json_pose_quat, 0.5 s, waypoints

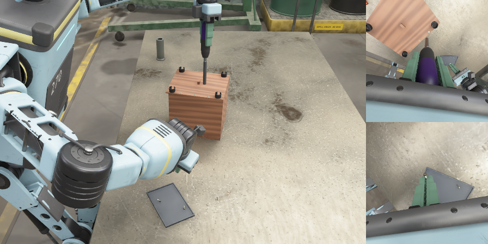R 447 -147 112, -5 40 -92, 85 -46 -24, 2. L 533 167 378, 1 -18 -98, 38 -91 17, 30. Base. Camera 485 -937 881, -2 80 -60, 100 2 0
{"right": {"position": [0.447, -0.147, 0.112], "rotation": [0.189, -0.851, -0.483, -0.079], "gripper": 0.002}, "left": {"position": [0.533, 0.167, 0.378], "rotation": [0.090, 0.977, 0.195, -0.014], "gripper": 0.030}, "base": [0.000, 0.000, 0.000]}

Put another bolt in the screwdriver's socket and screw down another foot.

{"right": {"position": [0.463, -0.059, 0.163], "rotation": [0.304, -0.675, -0.615, -0.271], "gripper": 0.000}, "left": {"position": [0.477, 0.077, 0.364], "rotation": [0.164, 0.984, -0.074, 0.013], "gripper": 0.000}}
